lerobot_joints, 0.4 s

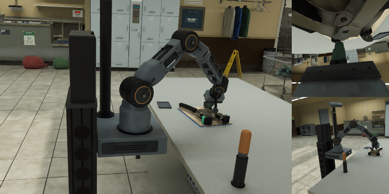R joints -19 42 95 61 42 68, 532 284 75, 5 64 -77, -100 8 0, 0. Torso joints 430. Base. Camera -151 -1150 567, 20 93 -29, 98 -20 5
{"j1.pos": -19.4, "j2.pos": 42.0, "j3.pos": 95.3, "j4.pos": 60.9, "j5.pos": 42.2, "j6.pos": 67.5, "grip.pos": 0, "t1.pos": 430.0, "forward.pos": 0.0, "left.pos": 0.0, "turn_left.pos": 0.0}

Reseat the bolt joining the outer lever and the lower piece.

{"j1.pos": -20.4, "j2.pos": 43.0, "j3.pos": 95.0, "j4.pos": 61.7, "j5.pos": 41.6, "j6.pos": 66.8, "grip.pos": 0, "t1.pos": 430.0, "forward.pos": 0.0, "left.pos": 0.0, "turn_left.pos": 0.0}
